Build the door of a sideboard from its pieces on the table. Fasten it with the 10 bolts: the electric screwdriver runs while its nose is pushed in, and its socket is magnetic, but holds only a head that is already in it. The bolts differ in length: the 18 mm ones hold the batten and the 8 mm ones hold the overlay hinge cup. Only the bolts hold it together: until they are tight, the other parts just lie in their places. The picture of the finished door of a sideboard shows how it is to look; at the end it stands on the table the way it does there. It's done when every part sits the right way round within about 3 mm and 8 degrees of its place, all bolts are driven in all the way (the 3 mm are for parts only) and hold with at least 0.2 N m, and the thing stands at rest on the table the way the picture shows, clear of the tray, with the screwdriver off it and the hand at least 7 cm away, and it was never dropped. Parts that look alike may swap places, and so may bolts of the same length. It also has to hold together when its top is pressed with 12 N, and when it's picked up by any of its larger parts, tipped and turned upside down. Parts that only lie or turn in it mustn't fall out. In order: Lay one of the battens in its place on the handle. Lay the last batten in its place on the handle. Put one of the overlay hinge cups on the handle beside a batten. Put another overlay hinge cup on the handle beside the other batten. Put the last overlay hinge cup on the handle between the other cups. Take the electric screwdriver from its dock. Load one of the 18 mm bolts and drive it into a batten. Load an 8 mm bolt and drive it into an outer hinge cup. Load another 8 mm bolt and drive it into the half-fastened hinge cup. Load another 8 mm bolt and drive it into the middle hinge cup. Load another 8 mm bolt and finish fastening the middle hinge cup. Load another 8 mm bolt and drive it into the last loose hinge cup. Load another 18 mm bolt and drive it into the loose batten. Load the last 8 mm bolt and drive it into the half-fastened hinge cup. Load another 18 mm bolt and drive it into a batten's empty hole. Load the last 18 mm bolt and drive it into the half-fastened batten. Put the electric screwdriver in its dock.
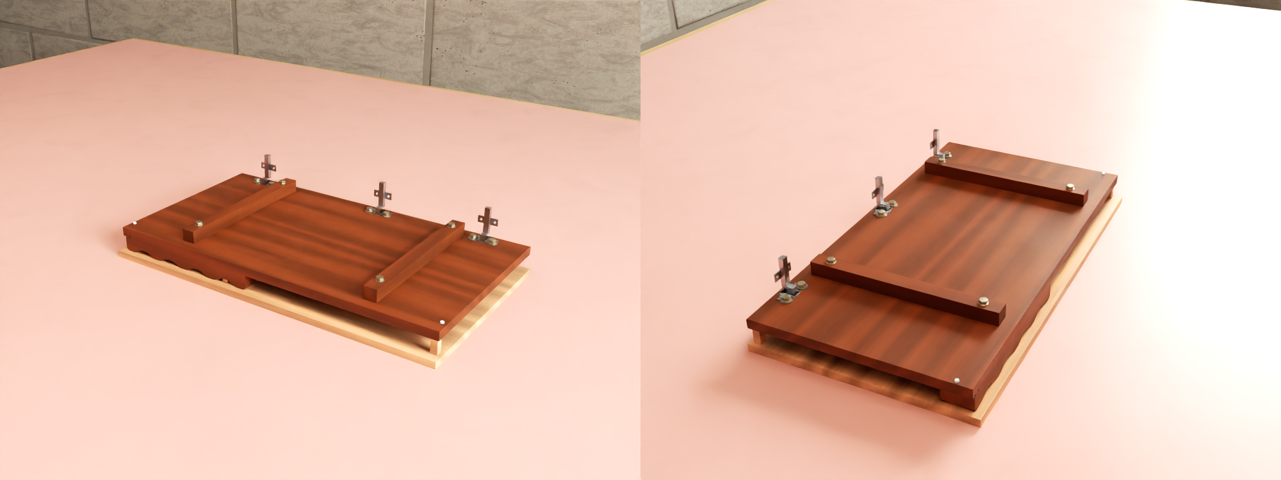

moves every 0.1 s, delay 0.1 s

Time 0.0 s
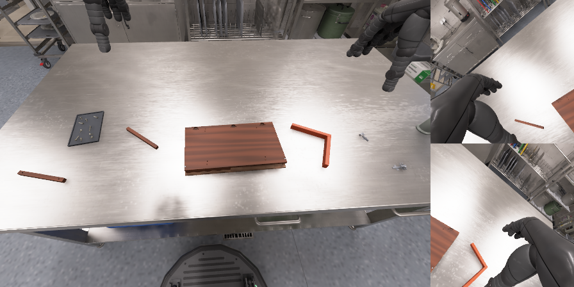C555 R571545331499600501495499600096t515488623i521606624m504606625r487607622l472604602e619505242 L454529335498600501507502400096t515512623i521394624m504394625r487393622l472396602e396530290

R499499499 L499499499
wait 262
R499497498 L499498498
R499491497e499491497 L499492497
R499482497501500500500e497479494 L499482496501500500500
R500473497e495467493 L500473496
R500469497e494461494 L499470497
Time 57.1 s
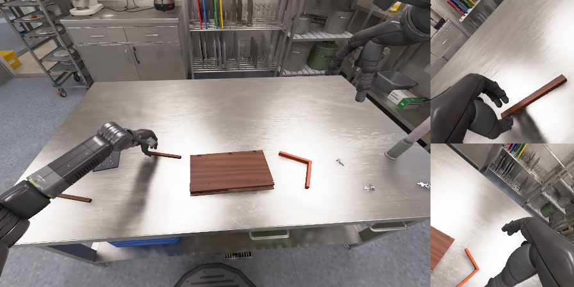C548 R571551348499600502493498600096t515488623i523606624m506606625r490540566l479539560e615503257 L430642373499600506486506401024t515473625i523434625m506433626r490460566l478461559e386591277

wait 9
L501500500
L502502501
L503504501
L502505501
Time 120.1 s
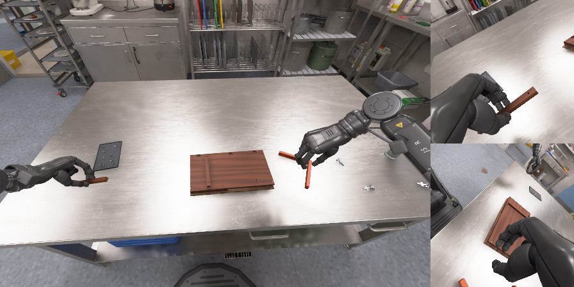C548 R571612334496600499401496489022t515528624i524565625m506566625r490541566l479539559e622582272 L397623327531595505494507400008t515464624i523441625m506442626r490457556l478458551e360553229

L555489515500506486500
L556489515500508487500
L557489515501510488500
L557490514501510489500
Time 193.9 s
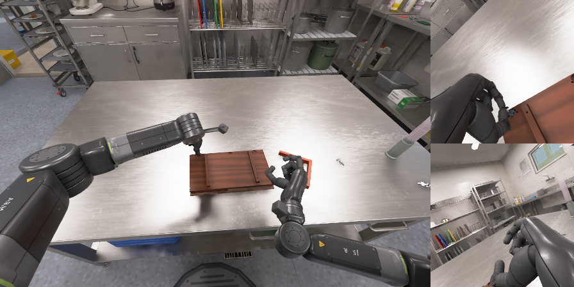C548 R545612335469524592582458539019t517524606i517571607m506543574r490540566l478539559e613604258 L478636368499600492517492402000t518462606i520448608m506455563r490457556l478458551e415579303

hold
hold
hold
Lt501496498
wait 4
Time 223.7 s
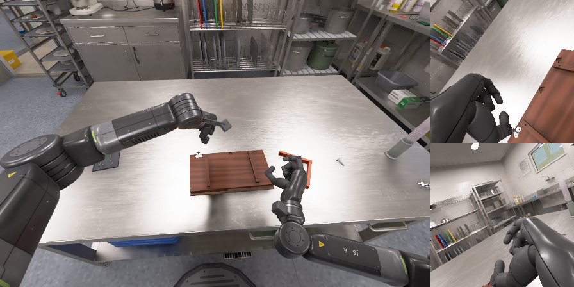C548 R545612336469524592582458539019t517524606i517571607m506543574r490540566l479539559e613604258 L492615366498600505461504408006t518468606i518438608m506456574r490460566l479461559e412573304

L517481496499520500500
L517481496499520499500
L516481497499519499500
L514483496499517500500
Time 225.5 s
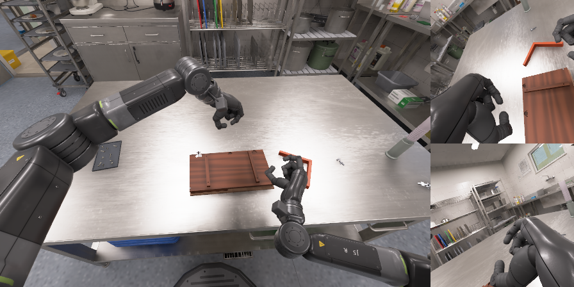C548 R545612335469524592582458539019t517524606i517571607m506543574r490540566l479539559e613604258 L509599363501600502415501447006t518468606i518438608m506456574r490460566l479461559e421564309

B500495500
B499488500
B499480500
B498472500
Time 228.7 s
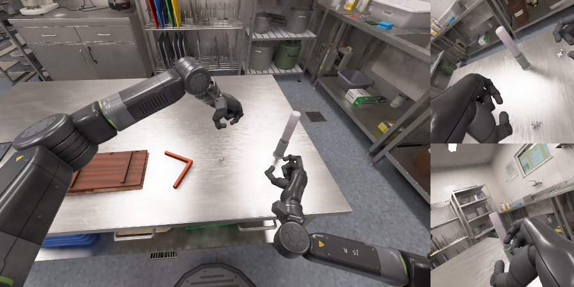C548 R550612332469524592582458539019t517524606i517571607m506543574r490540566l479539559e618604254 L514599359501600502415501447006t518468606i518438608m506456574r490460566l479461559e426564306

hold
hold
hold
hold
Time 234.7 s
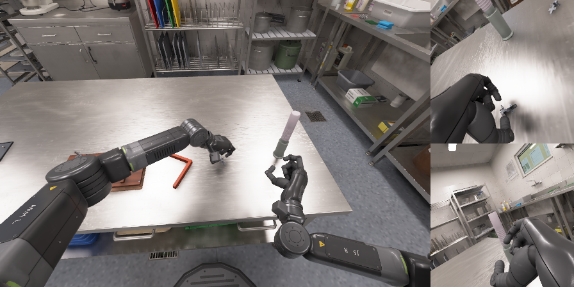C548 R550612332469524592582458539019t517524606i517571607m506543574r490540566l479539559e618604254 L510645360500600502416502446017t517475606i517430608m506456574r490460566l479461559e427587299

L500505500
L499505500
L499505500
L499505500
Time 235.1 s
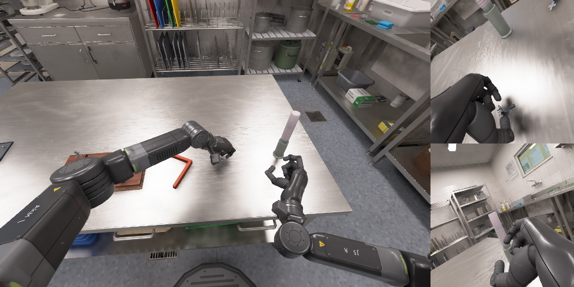C548 R550612332469524592582458539019t517524606i517571607m506543574r490540566l479539559e618604254 L510648360500600502416501446017t517475606i517430608m506456574r490460566l479461559e428589298

L499504499
L499503499
L499503499
L499503499
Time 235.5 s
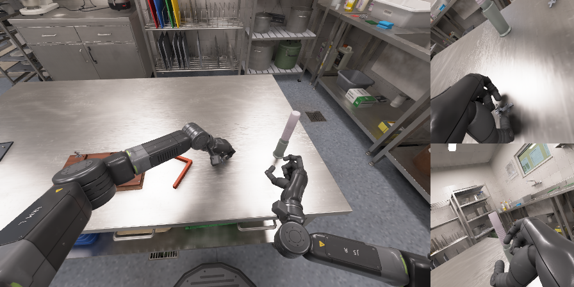C548 R550612332469524592582458539019t517524606i517571607m506543574r490540566l479539559e618604254 L510649360500600502416502446017t517475606i517430608m506456574r490460566l479461559e429589298

L499503499
L499503499
L499499499
L499498499
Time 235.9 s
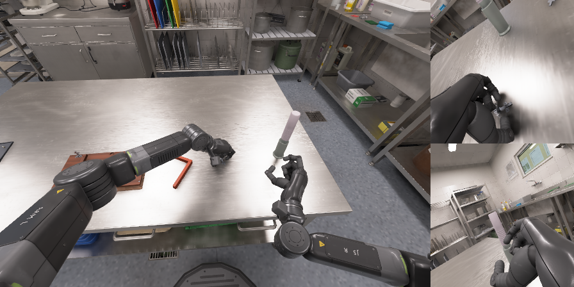C548 R550612332469524592582458539019t517524606i517571607m506543574r490540566l479539559e618604254 L511651360501600502416502446017t517475606i517431607m506456574r490460566l479461559e429590298

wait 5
Lt500499500i499501500
Lt501495500i501505500
Li501505500
Li501505500
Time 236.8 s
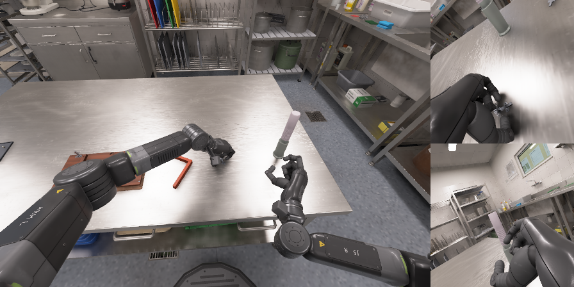C548 R550612332469524592582458539019t517524606i517571607m506543574r490540566l479539559e618604254 L510650360500600502416502446015t517474606i517432608m506456574r490460566l479461559e429590298

Lt500498500i500505500
Li500505500
Lt500498500i500505500
Lt500497500i501505500
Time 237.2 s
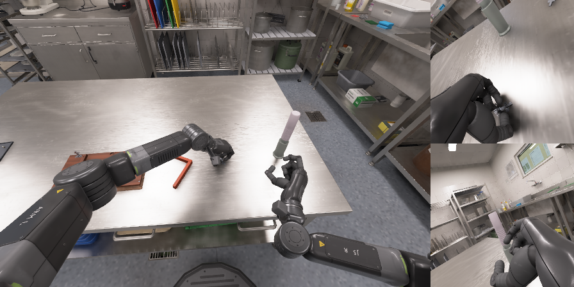C548 R550612332469524592582458539019t517524606i517571607m506543574r490540566l479539559e618604254 L510650360500600502416502446008t518470606i518438608m506456574r490460566l479461559e429590298

Lt500496500i501505500
Lt500496500i501505500
Lt500496500i500505500
Li499500500
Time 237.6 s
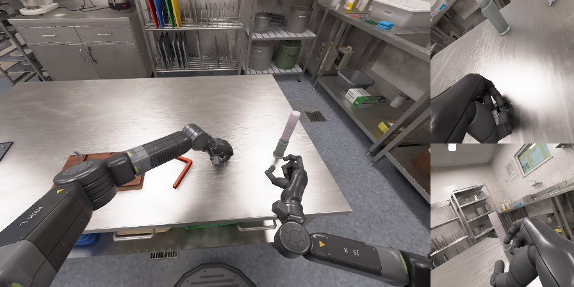C548 R550612332469524592582458539019t517524606i517571607m506543574r490540566l479539559e618604254 L510650360500600502416502446002t517467607i519444608m507456574r490460566l479461559e429590298

Lt500496500
Lt500496499i500499499
Lt500496499
Lt500496499
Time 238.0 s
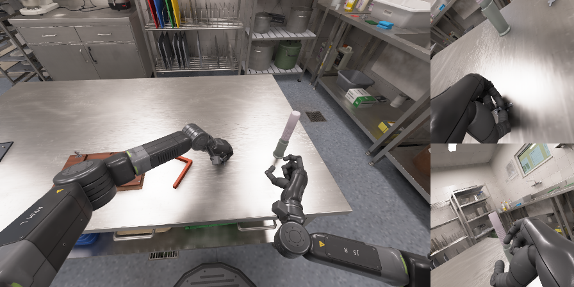C548 R550612332469524592582458539019t517524606i517571607m506543574r490540566l479539559e618604254 L510650360500600502416502446000t517464607i518443608m507456574r490460566l479461559e429590298

Lt500495500
hold
Lt501495499
Lt501495499
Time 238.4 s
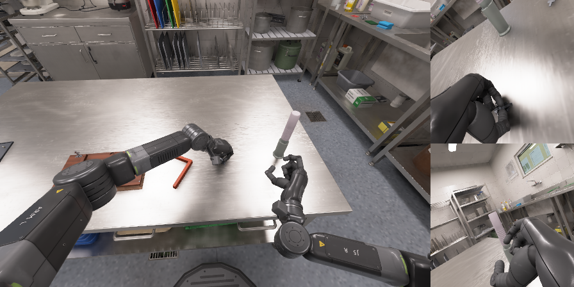C548 R550612332469524592582458539019t517524606i517571607m506543574r490540566l479539559e618604254 L510650360500600502416502446000t517463608i518442608m507456574r490460566l479461559e429590298

Lt501499498
Lt501497497i501504498m500500499r500500499l500500499
Lt501496497m500500497r500500497l500500497e511531484
hold
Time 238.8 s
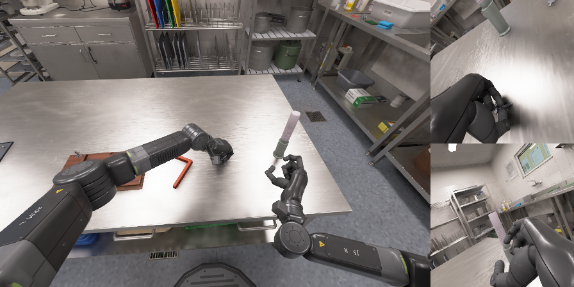C548 R550612332469524592582458539019t517524606i517571607m506543574r490540566l479539559e618604254 L511650360500600502416502446000t517462607i519442608m507456574r490460565l479461559e430593297

Lm500500497r500500497
Lm500500497r500500497l500500498
Lm500500497l500499498
Lm500500497r500500497l500499498
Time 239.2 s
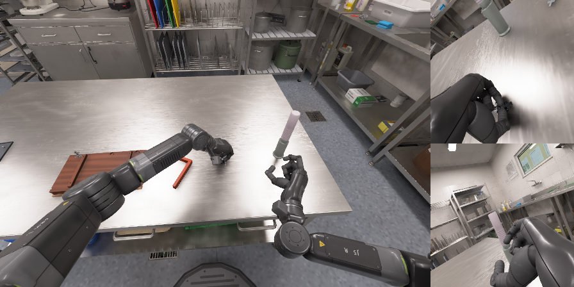C548 R550612332469524592582458539019t517524606i517571607m506543574r490540566l479539559e618604254 L511650360501600502416502446000t517462606i519443608m507456570r490460562l479461556e432597294

Lm500500497r500499498l500499498
Lm500500497
Lr499499499l500499499
Lr499499499
hold
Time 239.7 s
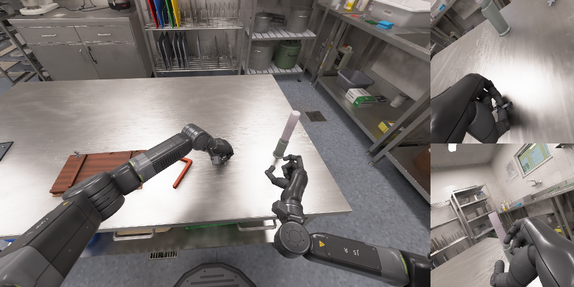C548 R550612332469524592582458539019t517524606i517571607m506543574r490540566l479539559e618604254 L510650360500600502416502446000t517462606i519443608m507456565r490458558l478459553e432597294

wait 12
Rt500503500i500497500 L499498500
R497499500499499500500t501504500i501495500 L499493500
R494499502497498501500t501504500 L500487500
R491498504496497502500t501503500i501495500 L500481499
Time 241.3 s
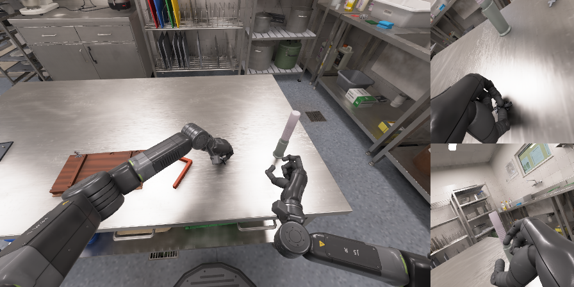C548 R550612332468525591582458540014t517526606i517567607m506543574r490540566l479539559e618604254 L510649360500600502416502446000t517462606i519443608m507456565r490458558l478459553e432597294

R489498504494497503500i500495500 L499477499501499500500
R487498505493496504500t500502500 L496472498503497498500
R484497506491495504500t500502500 L493473497505494497500
R481498507490494505500t500503500 L490480496507490495500
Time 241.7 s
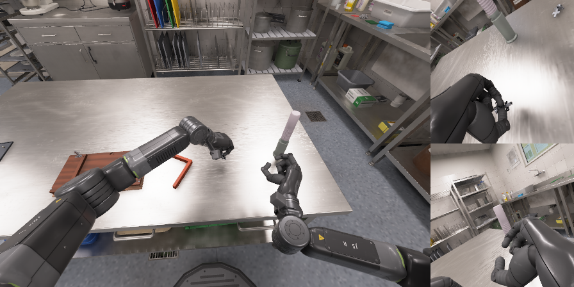C548 R545612334463531588581466547009t518529606i518562608m506543574r490540566l479539559e616605256 L510640360502600505418504444000t517462606i519443608m507456565r490458558l478459553e429595295

R478498508489493505500t500501500 L489488496509486494500
R478498509488492506500t500501499i500497499m500500499r500500499 L488493497510485493500
R478498509488492506500t500502498i501495498m500500497r500500497l501500497e495496517 L488492497511485493500
R478498509488492506500t500503499 L488492496511485492500
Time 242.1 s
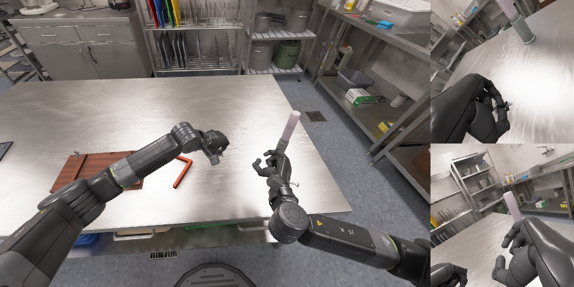C548 R537612337452540578578480559006t518531606i518561607m506543574r490540565l479539559e614605260 L506635360507598518430518431000t517462606i519443608m507456565r490458558l478459553e421599290

R477498510488492505500t500503499m500500497r500500497 L489492495511485491500
R477498510487492505500t500500502i499503502m500500502r500500502l500500502 L488493495510486490500
R478499509487493506500r500500502 L487492496510486490500
R477499509487492506500t500499501 L486493496510486490500
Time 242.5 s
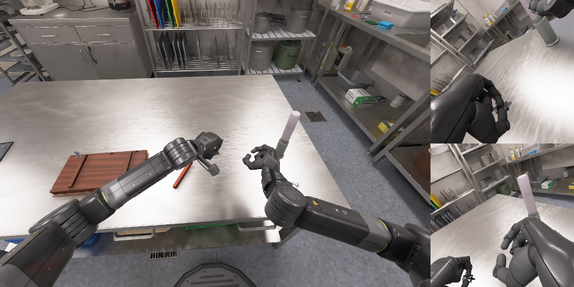C548 R528612341441548565573496569002t518534606i518559607m506543572r490540564l479539557e611605267 L501632359514593534448536423000t517461606i519443608m507456565r490458558l478459553e417607281

R478499509488492506500r500500502l500500501 L488493496509486489500
R477498510488492506500m500500501l500500501e491495520 L488493495509486488500
R478499510488493506500 L489493496509487488500
R477499510488492505500 L488494496509487488500e509522468
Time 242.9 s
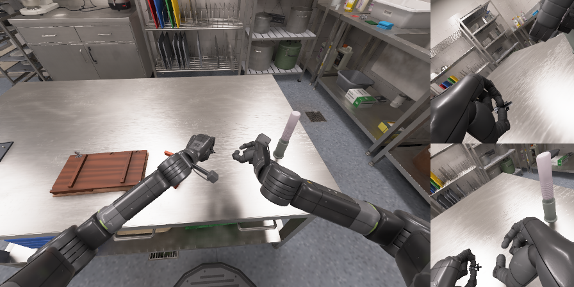C548 R517612345430553548564516575004t518533606i518561608m507543574r490540566l479539559e606603276 L496628358521584550472554421000t517461606i519443608m507456565r490458558l478459553e418619265

R478499509488492505500 L488494497508487487500
R479500509488492506500 L488494497508488487500
R479500509488493506500 L489493496508488486500
R479500509488493506500 L488493496508489486500
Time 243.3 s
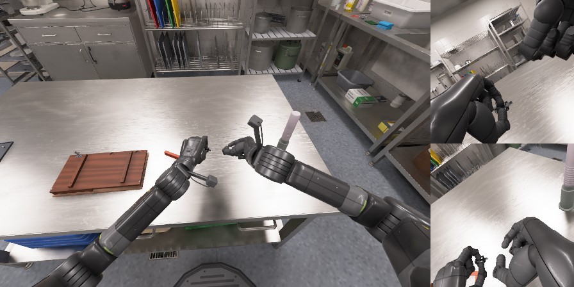C548 R509613348422554531554534577004t518533606i518561608m507543574r490540566l479539560e602602283 L491625357526574562496565424000t517461606i519443608m507456565r490458558l478459553e423627253

R480499508489493505500 L488494496508489485500
R482500507490494504500e489494515 L487495497508490485500e522512471
R482500507491495504500 L489496497507490485500e518509476
R481502506492495504500 L490495498506492486500e513506482
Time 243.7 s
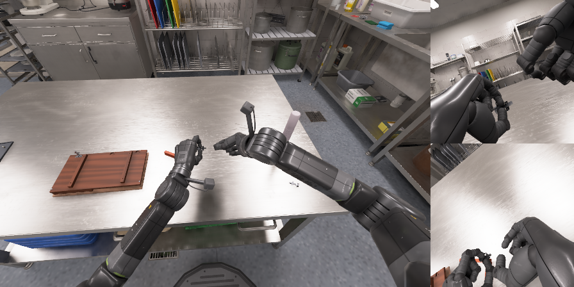C548 R502613350417552518546546576004t518533606i518561608m507543574r490540566l479539560e598601287 L487623356530563572517571431000t517461606i519443608m507456565r490458558l478459553e430631243

R480504505494496503500 L491495498505493488500e511504486
R481506503496498502500 L492496497504494490500e507502489
R483506502498499501500 L493497497504495491500e504501491
R486507501 L494497497503496492500e503501494
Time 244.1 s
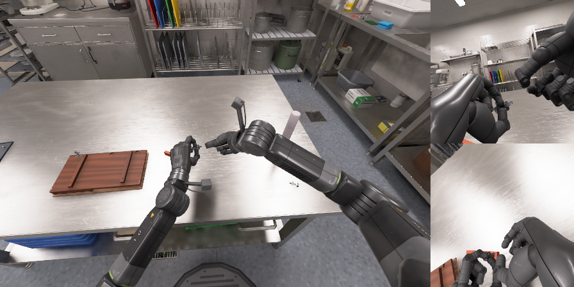C548 R494615352414550510540554574004t518533606i518561608m507543574r490540566l479539560e592600291 L483621355532553578534571438000t517461606i519443608m507456565r490458558l478459553e434633237

R489506502 L496497498502497494500e502501496
R492504501 L498498499502498496500e500501499
R495502500 L499498500502499497500
hold
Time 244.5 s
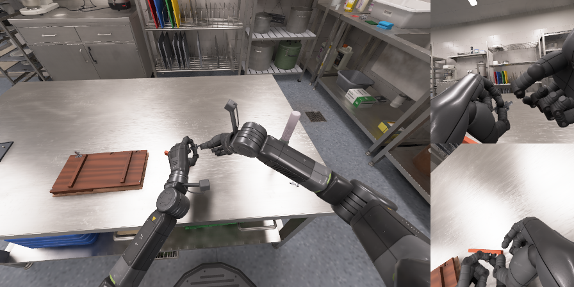C548 R490617353414550510540554574004t518533606i518561608m507543574r490540566l479539560e588602292 L482620355533548581542570442000t517461606i519443608m507456565r490458558l478459553e435633236

R499500500
hold
hold
R500499499
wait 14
R497500500
R492503501500499499500
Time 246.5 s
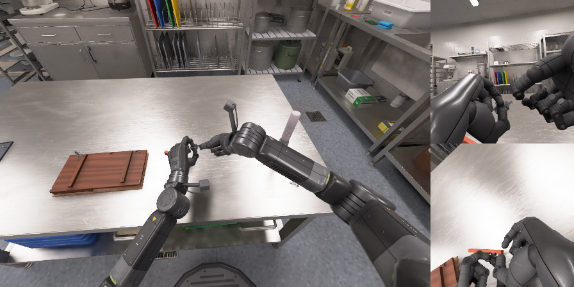C548 R490617353414550510540554574004t518533606i518561608m507543574r490540566l479539560e588602292 L482620355533547582542570442000t517461606i519443608m507456565r490458558l478459553e435633236

R488505501
R487505501499499500500 L499499499
R490504500
R492503500
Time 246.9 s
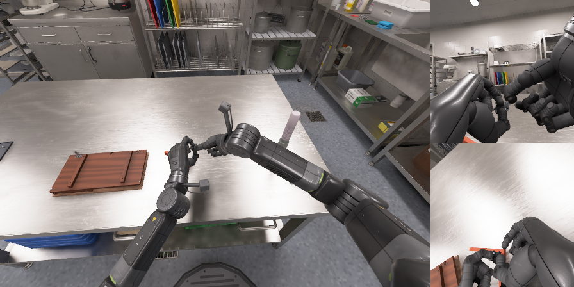C548 R486619353414550509540554574004t518533606i518561608m507543574r490540566l479539560e584603293 L482620355533547582542570442000t517461606i519443608m507456565r490458558l478459553e435633236

R495502500
hold
hold
hold
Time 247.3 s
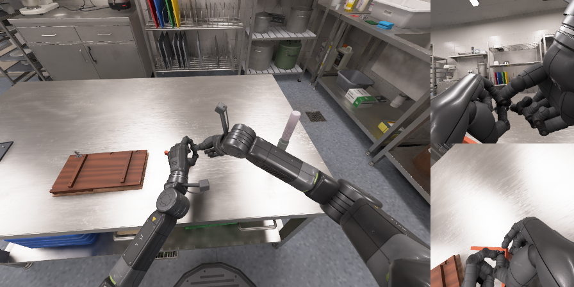C548 R484621353414550509539555574004t518533606i518561608m507543574r490540566l479539560e582603294 L482620355533547582542570442000t517461606i519443608m507456565r490458558l478459553e435633235

hold
Rt500501500i500498500e490515490
Rt500505500i501495500
Ri501495500
Ri501495499
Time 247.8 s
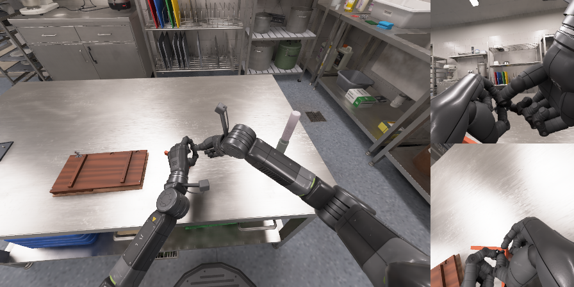C548 R484621353414550509539555574000t518535606i518558608m507543574r490540566l479539560e580607291 L481620355533547582542570442000t517461606i519443608m507456565r490458558l478459553e435633235

Rt500497500i500495500
Ri500495500
Rt500499499i500499499m500500499r500500499
Rt501505498i501497497m500500497r500500497l500500498
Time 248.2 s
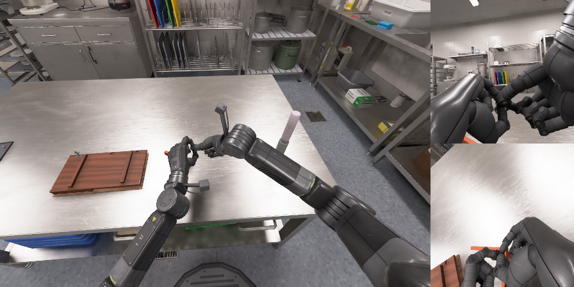C548 R484621353414550509539555574000t517534606i519553608m507543574r490540566l479539560e580607291 L482620355533547582542570442000t517461606i519443608m507456565r490458558l478459553e435633236

Rt501507497i501496497l501500497
Rm500500497r500500497
Rm500500497r500500497l501500497
Rm500500497r500500497
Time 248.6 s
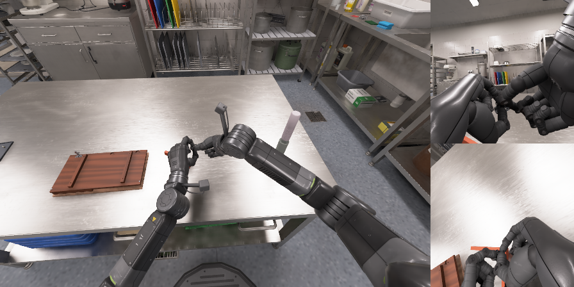C548 R484621353414550509539555574000t518537605i519552607m507543571r490540563l480539557e580607291 L482620355533547582542570442000t517461606i519443608m507456565r490458558l478459553e435633236

Rm500500497r500500497l500500498
Rm500500497r500500497l500500498
Rm500500497l500500498
Ri500496498m500500497r500501497l500501498 Lt500502500i500499499m500500502r500500502l500501501
Rm500500497 Lt500510501i499491500m500500506r500501505
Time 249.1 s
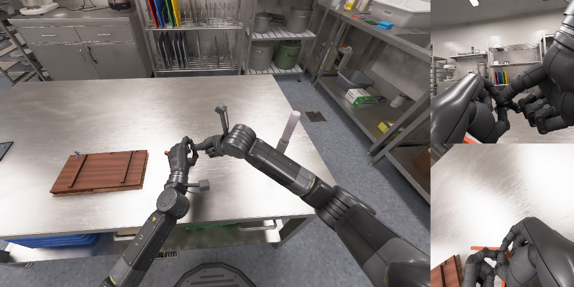C548 R484621353414550509539555574000t518537605i519552607m507544566r490540559l479539553e580607291 L482620355533547582542570442000t517461606i519443608m507456565r490458558l478459553e435633236

Ri501495498l500501499 Lt499514501i498487500m500501508r500501504l501502504
Rm500501498r500501499l500501499 Lt499514500i498487500m500500506l500501503
Rt500505499 Lt500509500m500500504r500500502
Rm500501499r500501499l500501499 Lt500504500i500498500r500500502l500500502
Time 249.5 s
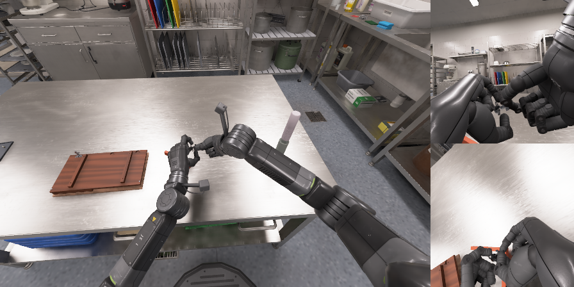C548 R484621353414550509539555574000t518537605i519552607m507544564r490541557l479540552e580607291 L482620355533547582542570442015t517473607i517431608m507457573r490459562l479461556e435633236

Rt500505498r499501499l500501499 Lt500501500
Li500501500r500500502
Ri501495497r500502499 Ll500500502
hold
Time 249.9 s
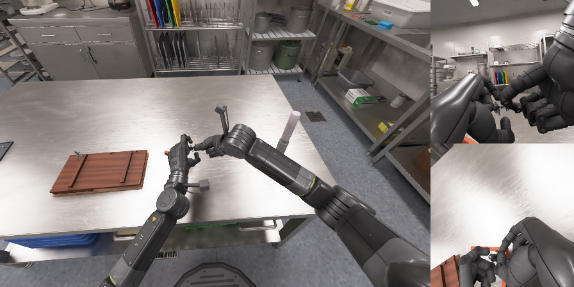C548 R484621353414550509539555574000t517537606i519552608m507545563r490542556l478542551e580607291 L482620355533547582542570442019t517477607i517429608m507457575r490459565l479461558e435633236

Rr500501500 Lr500501501
hold
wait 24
Rt501504498
hold
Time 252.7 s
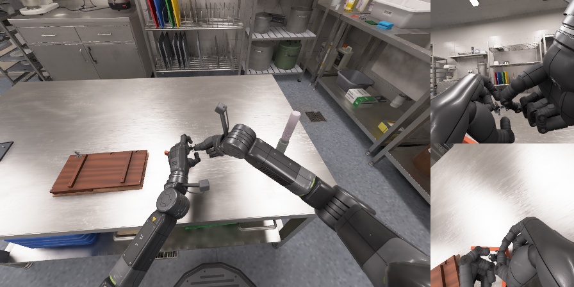C548 R484621353414550509539555574000t517537606i519552608m507545563r490543556l478542551e580607291 L482620355533547582542570442019t517477606i517429608m507457575r490460566l478461560e435633236

Ri501495496
hold
hold
hold
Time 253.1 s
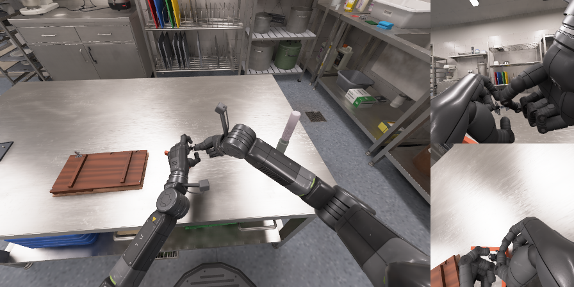C548 R484621353414550509539555574000t518537606i520552607m507545563r490543556l478542551e580607291 L482620355533547582542570442019t517477606i517429608m507457575r490460566l478461560e435633236

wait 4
L499498498e494499502
L498495493
L494492488e484498496
L490490482
L483487477
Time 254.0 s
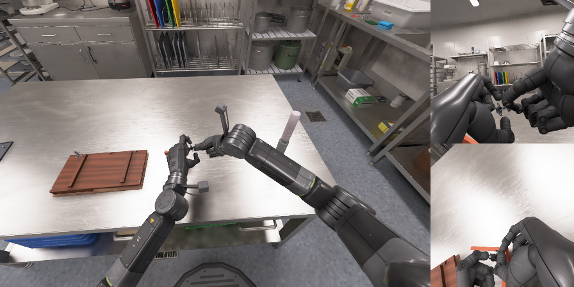C548 R484621353414550509539555574000t518537606i520552607m507545563r490543556l478542551e580607291 L481618352533547582542570442019t517477606i517429608m507457575r490460566l478461560e432633235

L475487473
L466489473e464490475
L458491474
L455492475
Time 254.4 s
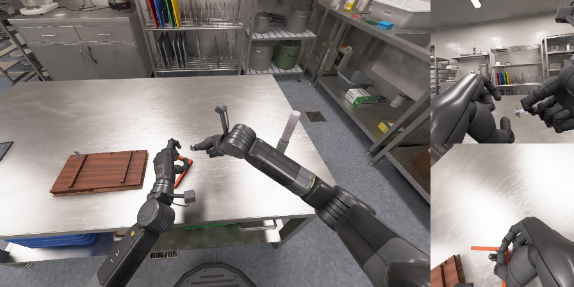C548 R484620353414550509539555574000t518537606i520552607m507545563r490543556l478542551e580607291 L472614343533547582542570442019t517477606i517429608m507457575r490460566l478461560e422631227

L456494476
L459495478e466479471
L463496481
L467496484
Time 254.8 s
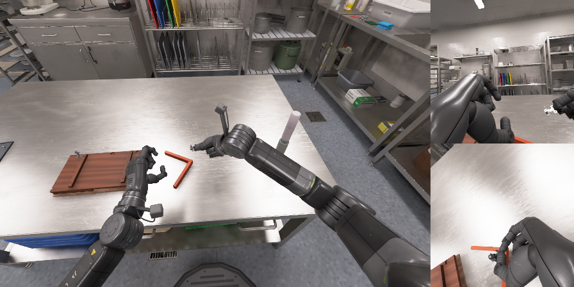C548 R484621353414550509539555574000t518537606i520552607m507545563r490543556l478542551e580607291 L455612334534547581542570442019t517477606i517429608m507457575r490460566l478461560e407623215

L473497486
L478497488
L482498490
L486498493
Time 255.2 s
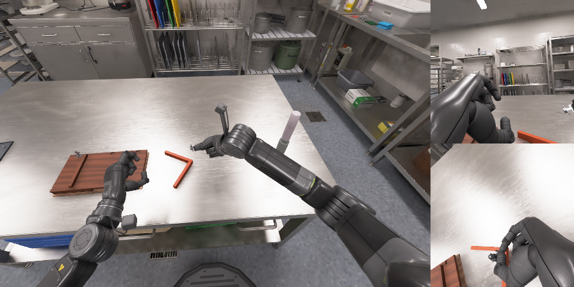C548 R484621353414550509539555574000t518537606i520552607m507545563r490543556l478542551e580607291 L443611327534547581542570442019t517477606i517429608m507457575r490460566l478461560e399616204

L491498495e494492493
L495499497
hold
hold
